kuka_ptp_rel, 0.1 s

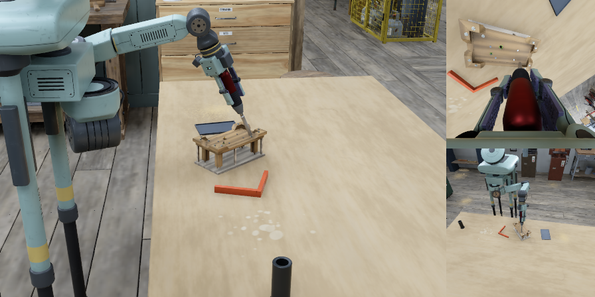R joints -112 100 73 109 79 79 -143, 573 391 213, 40 8 -91, 54 78 31, 35. Torso joints 617. Base. Camera 477 -1224 760, 4 91 -41, 100 -4 0

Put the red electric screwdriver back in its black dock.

PTP_REL {A1 -0.17, A2 0.16, A3 -0.31, A4 0.18, A5 -0.27, A6 0.19, A7 -0.10}
GRIP(0.0)
